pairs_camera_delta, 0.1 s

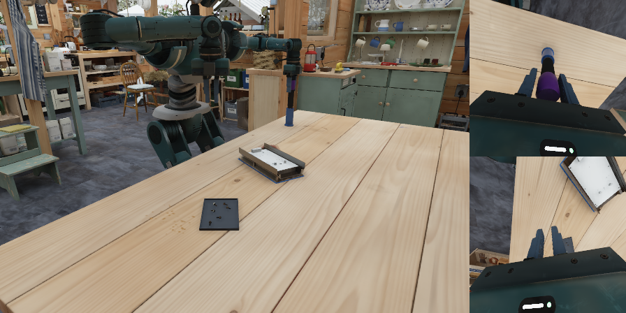R -72 -181 979, 0 93 36, 100 2 -6, 16. L 282 -337 1561, 0 93 36, 56 -30 77, 42. Base. Camera 436, 0 -93 -36

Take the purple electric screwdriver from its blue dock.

L: position x=+0 y=+0 z=+0 rotation rx=+0.0 ry=+0.0 rz=+0.1 grip=-36
